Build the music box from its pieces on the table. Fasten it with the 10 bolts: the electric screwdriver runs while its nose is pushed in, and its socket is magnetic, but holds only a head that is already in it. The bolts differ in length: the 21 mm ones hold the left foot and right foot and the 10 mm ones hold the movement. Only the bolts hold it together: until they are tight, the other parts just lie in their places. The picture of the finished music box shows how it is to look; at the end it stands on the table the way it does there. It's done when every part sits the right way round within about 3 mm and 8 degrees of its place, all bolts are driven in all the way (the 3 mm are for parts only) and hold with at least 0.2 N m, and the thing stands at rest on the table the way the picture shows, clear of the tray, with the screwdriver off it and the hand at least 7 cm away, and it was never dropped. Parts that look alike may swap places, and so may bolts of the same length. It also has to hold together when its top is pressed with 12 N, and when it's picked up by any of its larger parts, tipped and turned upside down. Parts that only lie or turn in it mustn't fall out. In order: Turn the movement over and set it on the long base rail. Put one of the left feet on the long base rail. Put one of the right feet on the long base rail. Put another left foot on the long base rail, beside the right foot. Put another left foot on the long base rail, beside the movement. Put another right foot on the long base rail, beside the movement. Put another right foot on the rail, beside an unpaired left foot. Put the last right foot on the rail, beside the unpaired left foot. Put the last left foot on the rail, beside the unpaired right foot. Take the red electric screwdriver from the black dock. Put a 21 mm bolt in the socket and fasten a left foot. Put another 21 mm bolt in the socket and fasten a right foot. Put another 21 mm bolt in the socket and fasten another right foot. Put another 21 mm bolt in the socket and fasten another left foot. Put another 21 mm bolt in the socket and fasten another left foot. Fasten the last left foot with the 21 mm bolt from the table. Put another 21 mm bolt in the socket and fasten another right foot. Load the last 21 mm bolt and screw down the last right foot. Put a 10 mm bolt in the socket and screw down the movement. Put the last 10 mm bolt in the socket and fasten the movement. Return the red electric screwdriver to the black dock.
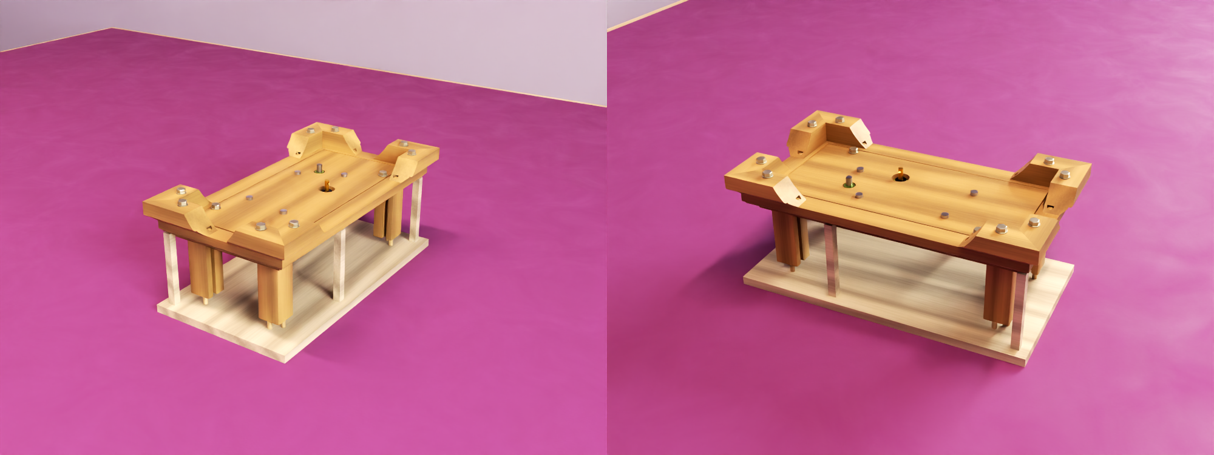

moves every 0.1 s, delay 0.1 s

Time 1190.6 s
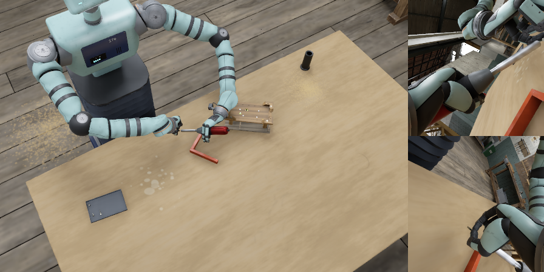C559 R476861472522597491530502595000t515534590i516544591m505538553e393797442 L507848453479569430551568552000t512465602i517461603m504466601e520812564

R499499500
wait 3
Rt501504498
hold
hold
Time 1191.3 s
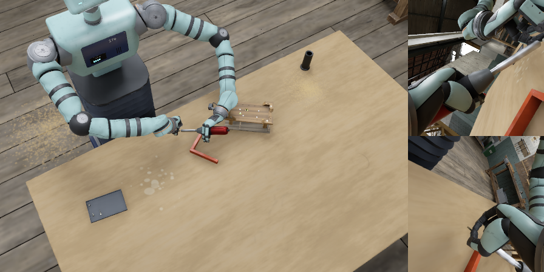C559 R477861471522597491530502595000t515534590i516544591m505538553e393798442 L507848453479569430551568552000t512465602i517461603m504466601e520812564

R499498500501499498500
R499498499504496496500i501495496
R499497499506495494500
R500497499506495493500
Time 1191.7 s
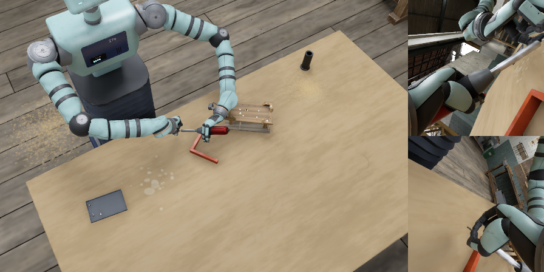C559 R477861471525597495527498596000t516534590i517544591m505538553e392800442 L507848453479569430551568552000t512465602i517461603m504466601e520812564

R500498499505496495500
hold
hold
hold
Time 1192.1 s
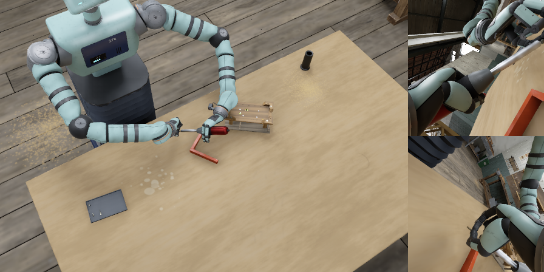C559 R478860471532595503521490597000t516533590i517544590m505538553e390804443 L507848452479569430551568552000t512465602i517461603m504466601e520812564

hold
hold
Li498521487
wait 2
Ri500496497
hold
Lt506478490
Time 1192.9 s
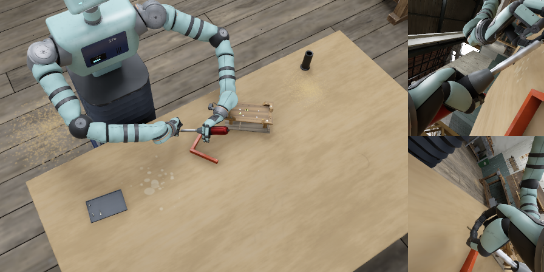C559 R478860471532595503522490597000t516533590i517544590m505538553e390804443 L507848453479569430551568552000t512465602i517460603m504466601e520812564

Rt501506497
R498499500t499505497i500497499
hold
Rt500504498
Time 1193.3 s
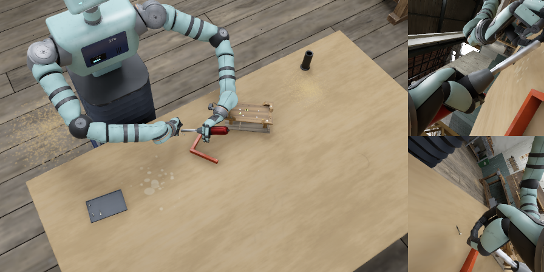C559 R478860471532595503522490597000t516535589i516543590m505538553e390804443 L507848453479569430551568552000t513465602i517460603m504466601e520812564

Rt500504498
hold
Ri501496499
hold
hold
Rt500505497i500496498
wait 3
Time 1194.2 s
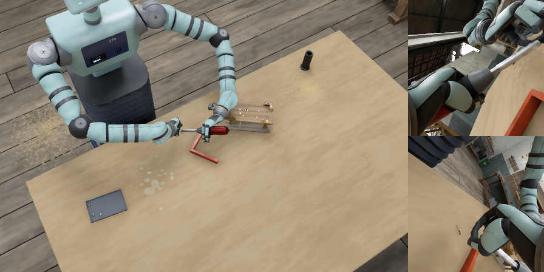C559 R478860471532595503522490597000t515535590i516543590m505538553e390804443 L507848453479569430551568552000t513465602i517460603m504466601e520812564

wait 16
R499498501500500499500 Li498522486
R499498501500500498500
R498498500500500500500
hold
hold
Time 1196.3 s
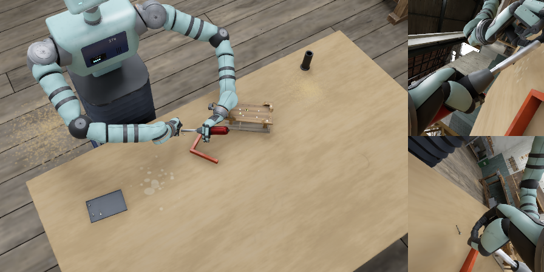C559 R478860471532595503521490597000t515535590i516543590m505538553e390804443 L507848452479569430551568552000t513465602i517460603m504466601e520812564

hold
hold
hold
Lt505478490
hold
hold
hold
hold
hold
hold
hold
hold
hold
hold
hold
hold
hold
hold
hold
hold
hold
hold
hold
hold
hold
hold
hold
hold
hold
hold
hold
hold
hold
hold
hold
hold
hold
hold
hold
hold
hold
hold
hold
hold
hold
hold
hold
hold
hold
hold
hold
Lt505479490
hold
hold
hold
hold
hold
hold
hold
hold
hold
hold
hold
hold
hold
hold
hold
Lt505479491i498522485
hold
hold
Lt506478490i498521486
hold
hold
hold
hold
hold
hold
hold
hold
hold
hold
hold
hold
Lt506477489
Li498520487
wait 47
Rt500502498i500499499m500500502
Rt500496500i499505501m500499504
Rt500492501i499509501m500498507
Rt500492501m500499507
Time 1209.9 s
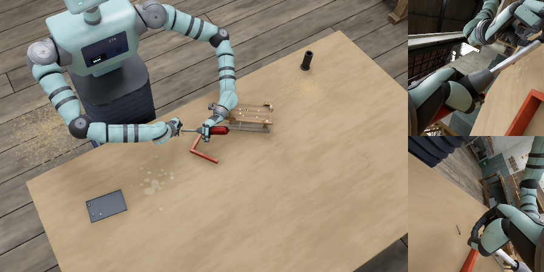C559 R478860471532595503521490597000t515534589i516544590m505537554e390804443 L507848453479569430551568552000t512466602i517461603m504466601e520812564

hold
Rm500501503
hold
Rm500500501
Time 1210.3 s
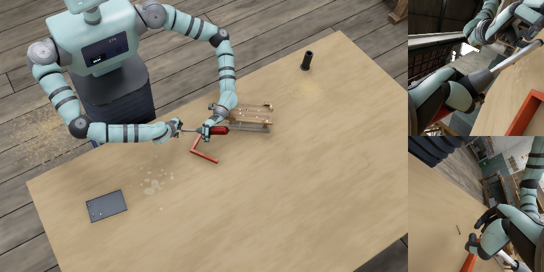C559 R478860471532595503521490597005t515527590i515552591m505537562e390804443 L507848453479569430551568552000t512466602i517461603m504466601e520812564

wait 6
R498499501
R493501503 L504495498
R488504505 L511493495
R491504505500503504500 L519490492
R498502504500507509500 L526488490
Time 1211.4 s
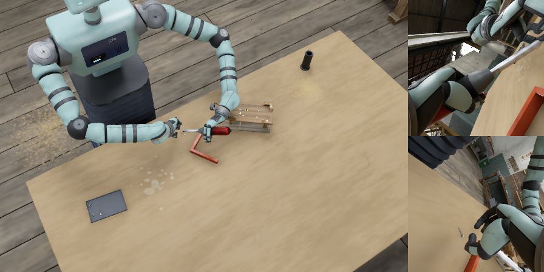C559 R475862472532595503522490597006t515526590i515552591m505537562e388805442 L509847451479569430551568552000t512466602i517461603m504466601e520811562

R506500504500509512500 L529487489
R511499504501509512500 L528486489
R513500504501510512500 L523488491
R514500504500510512500 L515491494
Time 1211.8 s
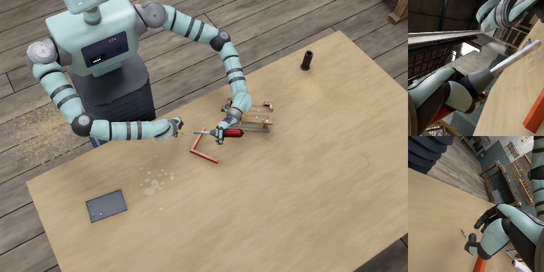C559 R477863473516599501535494594006t515526590i515552591m505537562e394802444 L522843446479569430551569552000t512466602i517461603m504466601e521808554

R513501503500509512500 L507493497
R512503502500509512500
R507507502500506508500
R501510502500503503500
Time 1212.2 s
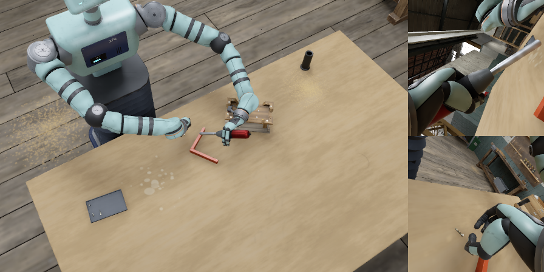C559 R483865474497600501548501588006t515526590i515552591m505537562e406800454 L527841444479569430551568552000t512466602i517461603m504466601e521806550

R498506501
R497501500499501500500
hold
hold
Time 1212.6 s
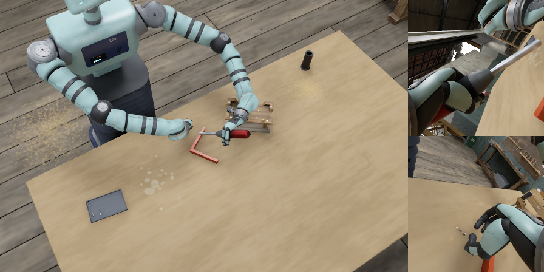C559 R484868474494600501551502586006t515526590i515552591m505537562e407801457 L526841444479569430551568552000t512466602i517461603m504466601e521806550

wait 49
Li498520488
hold
Li498520487
Li498521486
hold
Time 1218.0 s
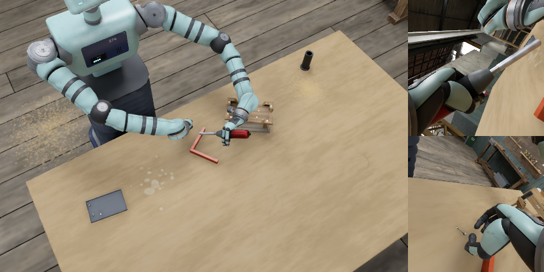C559 R484868474494600501551503586006t515526590i515552591m505537562e407801457 L527841444479569430551568552000t512465602i517461603m504466601e521806550

hold
Li498520487
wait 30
Lt507478489
hold
hold
hold
hold
hold
hold
hold
hold
hold
hold
hold
hold
Li498521487
hold
Lt506478490
hold
Li498522486
hold
hold
hold
hold
hold
hold
hold
hold
hold
hold
hold
hold
hold
hold
hold
hold
hold
hold
hold
hold
hold
hold
Lt506478490
hold
hold
hold
hold
hold
hold
hold
hold
hold
hold
hold
hold
hold
hold
hold
hold
hold
hold
hold
R495504503500500498500
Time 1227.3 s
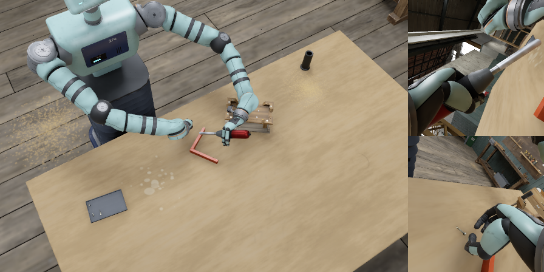C559 R484868474494600501551503586006t515526590i515552591m505537562e407801457 L527841444479569430551568552000t512465602i517461603m504466601e521806550

R491510505499499497500
R491510504
R494508503499500499500
R496506502
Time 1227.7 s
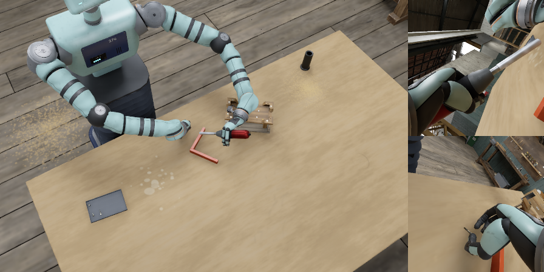C559 R481873476496600500550502586006t515526590i515552591m505537562e405804455 L526841444479569430551568552000t512465602i517461603m504466601e521806550

R497506501500500499500
R498503501
hold
hold
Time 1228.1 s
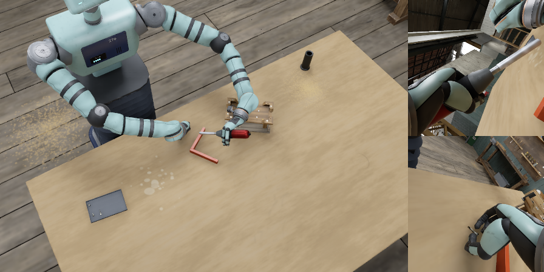C559 R481875476497600499551502586005t515526590i515552591m505537562e404805456 L526841444479569430551568552000t512465602i517461603m504466601e521806550

Rt500502500i500499501
R498500501i500499500
Rt500504499i500497499m500500498
R498501500i500497499m500500497
hold
Rt500502499i500498500m500500497
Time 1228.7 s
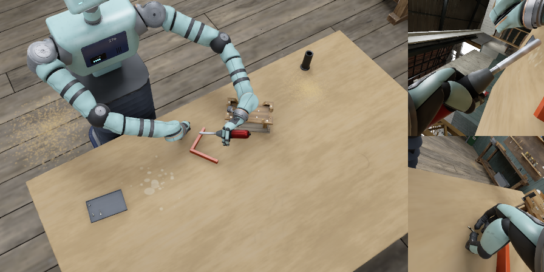C559 R481875476497600499551502586001t515529589i515550590m505537560e404806456 L527841444479569430551568552000t512465602i517461603m504466601e521806550

hold
Rm500500497 Li498522485
R498500500t500501500i500498500 Lt506479490
Rt500501500m500500497 Li498522486
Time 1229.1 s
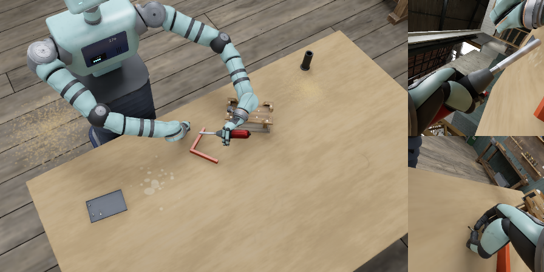C559 R481875476497600500551502586000t515531588i516548589m506537557e405806456 L527841444479569430551568552000t512465602i517461603m504466601e521806550

R498500500 Lt506478490i498521486
Rt500501500
Rt500501500i500499501m500501499
Rm500501499
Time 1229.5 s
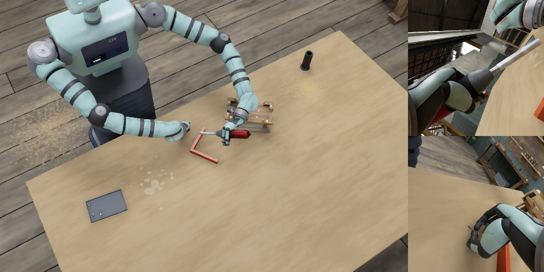C559 R482875476497600500551502586000t515532588i516547589m506537554e405806457 L526841444479569430551568552000t512465602i517461603m504466601e521806550

Rt500501500i500499501
Rt500501500i500499501
hold
Rt500501500i500499501
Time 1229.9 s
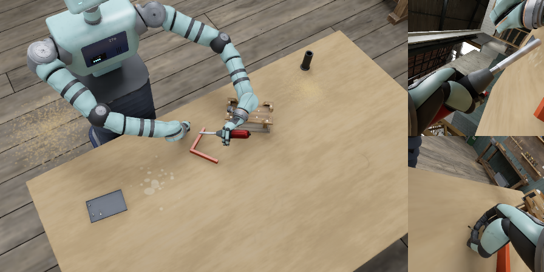C559 R482875476497600500551502586000t515533588i516546589m506538554e405806457 L527841444479569430551568552000t512465602i517461603m504466601e521806550

hold
R497498500e503497502
R497496500m500500501
R498494500t500501500i500498500
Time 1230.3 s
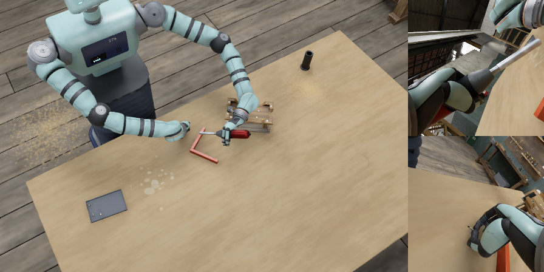C559 R481875476497600499551502586000t515533589i516546590m506538554e405805456 L527841444479569430551568552000t512465602i517461603m504466601e521806550

R498491501
R498489501t500502500
R498489500i500498499m500500499
R498489500
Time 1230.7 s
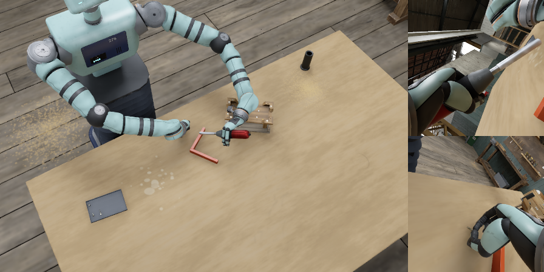C559 R481872476497600499551502586000t515534589i516545591m506538554e404803455 L527841444479569430551568552000t512465602i517461603m504466601e521806550

R498490501t500503499
R498493501
Ri500497499
hold
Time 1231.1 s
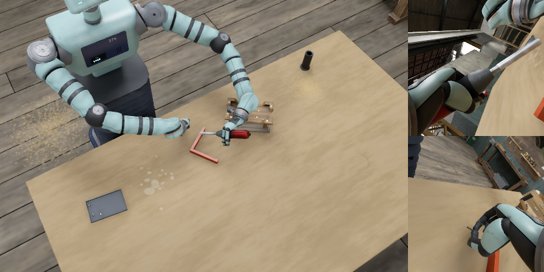C559 R481869476497600499551502586000t515534589i516546591m506537553e404801453 L527841444479569430551568552000t512465602i517461603m504466601e521806550

hold
hold
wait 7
R496496500 L496498501
R490493497499500499500 L488499499499502500500
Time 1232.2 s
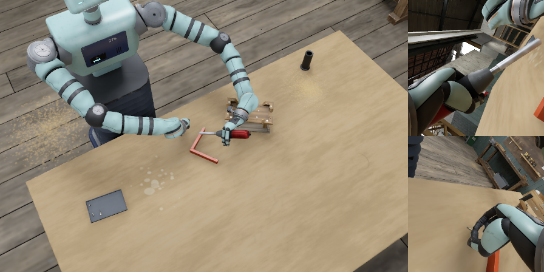C559 R481869476497600499551502586000t515534590i516545591m506537553e404801453 L526841444479569430551568552000t512465602i517461603m504466601e521806550

R481490494498499497500 L478500497498504500500
R469489491497499495500e470488468 L466501495497506501500
R460490488497499493500 L457502493496508501500
R455492487496498491500 L454503492494510502500
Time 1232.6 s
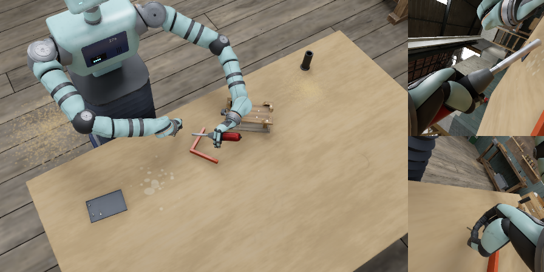C559 R472866473503600495550503587000t515534590i516545591m506537553e395797444 L515843442473566429554571546000t512465602i517461603m504466601e520809550

R458494486495498491500 L455503492494511502500
R474496486496498492500e471495485 L456504493495510501500
R491496488497498494500 L460504495495508501500
R503495491498499497500 L470503497497506501500
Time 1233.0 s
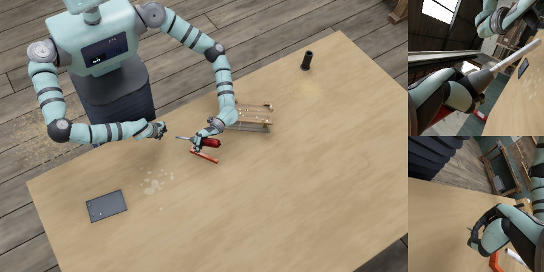C559 R458864466517598489548502588000t515534589i516545591m506537553e378793432 L495845438461558429558576531000t512465602i517461603m504466601e516816545

R508494494 L480501498499504501500
R509494495 L490499500
R507493496 L496498501
hold
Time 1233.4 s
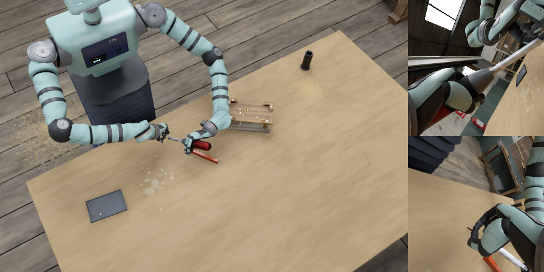C559 R462862463518598488548502588000t515534589i516545591m506537553e378793432 L488846437457556429558577526000t512465602i517461603m504466601e513819543

hold
L499497501500500499500
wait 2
R499498501
Rt501503499
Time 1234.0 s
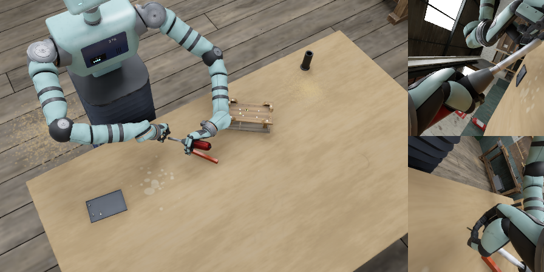C559 R463861463518598488548502588000t515534589i516545591m506537553e378793433 L488846437457556429558577526000t512465602i517461603m504466601e513819543

hold
hold
hold
hold
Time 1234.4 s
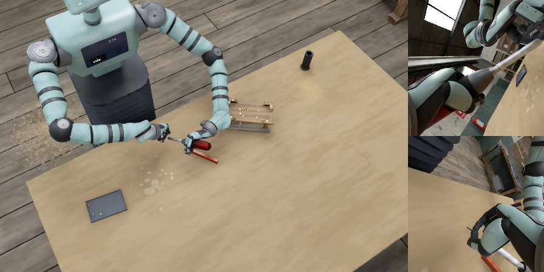C559 R463861463518598488548502588000t515534590i516545591m506537553e379792433 L488846437457556429558577526000t512465602i517461603m504466601e513819543

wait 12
Rt500503498
Li498521487
hold
hold
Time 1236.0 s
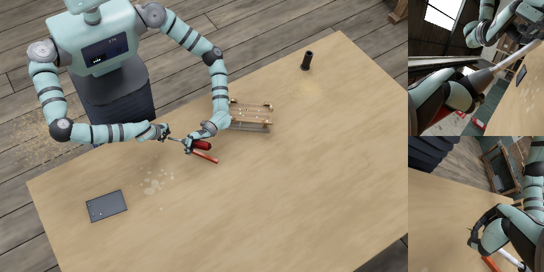C559 R463861463518598488548502588000t515534590i516545591m506537553e379792433 L488846437457556429558577526000t512465602i517461603m504466601e513819543

Li498521486
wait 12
R499498500497503501500
R500498500494506503500
R501497502491508505500
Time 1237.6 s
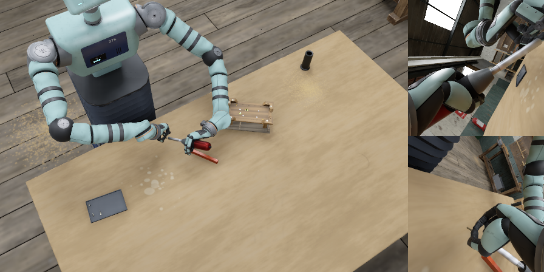C559 R463861462517597486549504587000t515534590i516545591m506537553e379791433 L488846437457556429558577526000t512465602i517461603m504466601e513819543

R501496502489510506500
R501496501488511507500
R502495501488510507500
R502496501489509505500
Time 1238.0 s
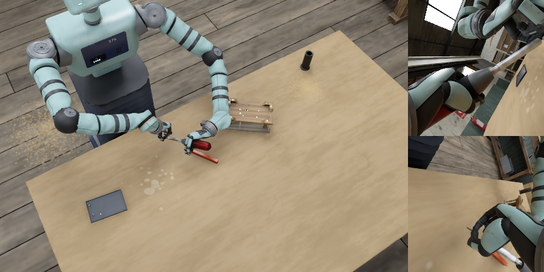C559 R463860462505595469560522577000t515534590i516545591m506537553e388779435 L488846437457556429558577526000t512465602i517461603m504466601e513819543

R501496501491508504500
R499497500495505503500
R498498500498502501500
hold
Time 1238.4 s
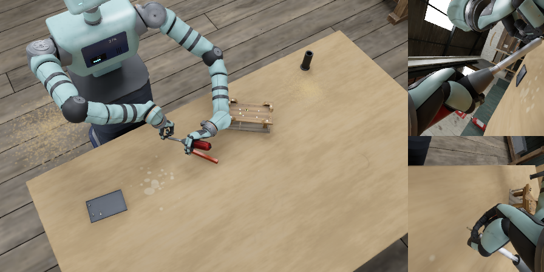C559 R464859462495590457566535566000t515534590i516545591m506537553e395772440 L488846437457556429558577526000t512465602i517461603m504466601e513819543

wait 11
Lt506478489
hold
hold
Lt506478490
hold
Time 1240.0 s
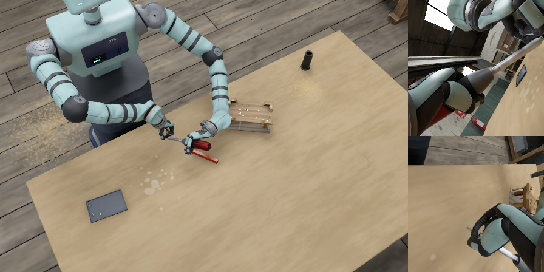C559 R464859462495590457566535566000t515534590i516545591m506537553e395772440 L488846437457556429558577526000t512465602i517461603m504466601e513819543

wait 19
R499498501
R500498501501501501500
R500498501502502502500
R500498500
R500497499
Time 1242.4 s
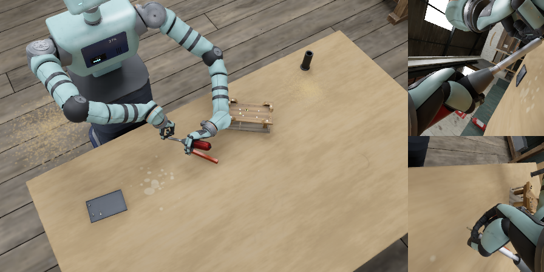C559 R465859462492591459567535565000t515534590i516545591m506537553e396772440 L488846437457556429558577526000t512465602i517461603m504466601e513819543

R500497499
R500497500
hold
hold
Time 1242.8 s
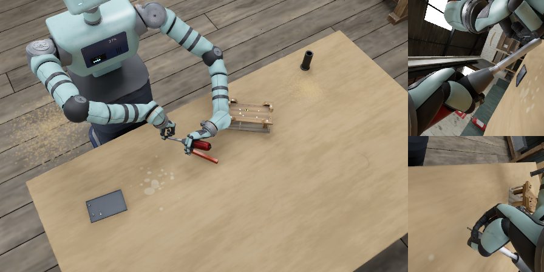C559 R465859461492591459567535565000t515534590i516545591m506537553e396772440 L488846437457556429558577526000t512465602i517461603m504466601e513819543

R499498500
hold
hold
hold
hold
hold
hold
hold
hold
hold
hold
hold
hold
hold
hold
hold
hold
hold
hold
hold
Rt501504498
hold
hold
hold
hold
hold
hold
hold
hold
hold
hold
hold
hold
hold
Lt507478489
hold
hold
hold
Lt507478490
hold
hold
hold
hold
hold
Rt500504498
hold
hold
hold
Lt507477489
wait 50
Li498520487
hold
hold
hold
hold
hold
hold
R498499501t500502499i500498500
Rt501500500i500499500
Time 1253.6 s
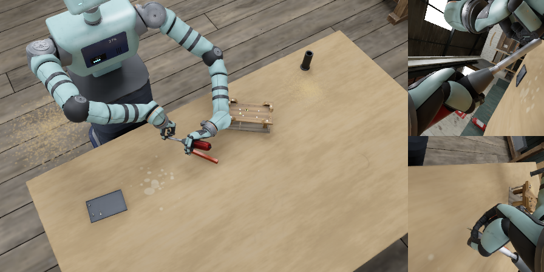C559 R465859461492591459567535565000t515534590i516545591m506537553e396772440 L488846437457556429558577526000t512465602i517461603m504466601e513819543

Rt500499500i500501500
Rt500498500i500502500
R499499500t500497500i500503500
Rt500494500i499506500m500499504
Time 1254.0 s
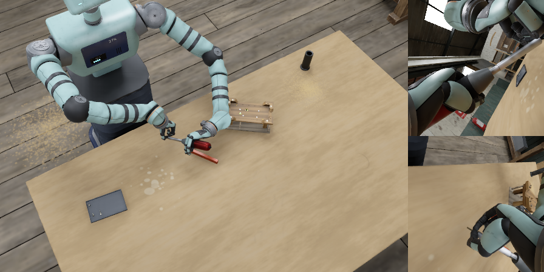C559 R465859461492591459567535565000t515533590i516547591m506537553e396773440 L488846437457556429558577526000t512465602i517461603m504466601e513819543

Rm500500505
R498498501t500496500m500500505
Rm500500505
hold
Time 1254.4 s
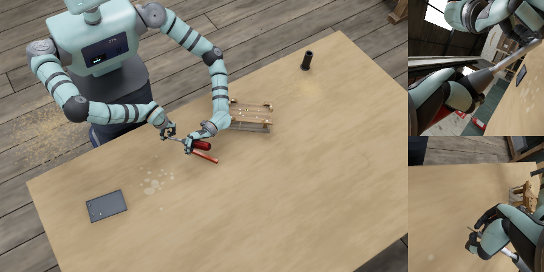C559 R465859461492591459567535565004t515528590i515552591m506537559e396773440 L488846437457556429558577526000t512465602i517461603m504466601e513819543

R499494503 L502495499
R499487506m500500501e502491502 L508491495
R500481509502502499500 L515487494500498498500
R503478511506506498500 L520484495501495495500
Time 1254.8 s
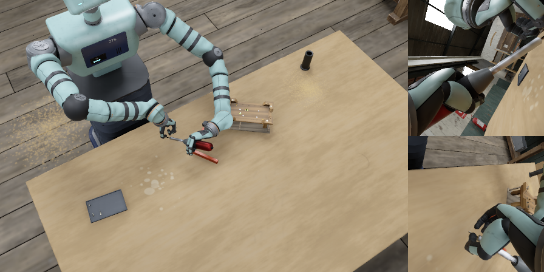C559 R466855463492591459567535565005t515527590i515552592m506537562e396770441 L491844436457556429558577526000t512465602i517461603m504466601e513818541

R505479513509510497500m500500501 L524482500502491491500
R507483515511512496500 L527479508502489488500
R509487516512513495500 L531477516502488487500
R511489516512513495500 L534477522502487487500
